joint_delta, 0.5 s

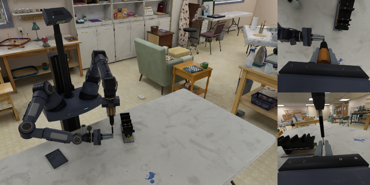R joints 39 97 58 87 39 15 30, 581 68 126, 43 90 -6, 90 -43 0, 8. L joints -28 50 -18 58 -6 79 -9, 586 76 306, 0 0 -100, 43 90 0, 28. Torso joints 548. Base. Camera 1550 -423 1081, -70 52 -50, 59 81 1

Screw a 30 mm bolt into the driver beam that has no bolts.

R511493497512498499498501 L497491492506504503528472
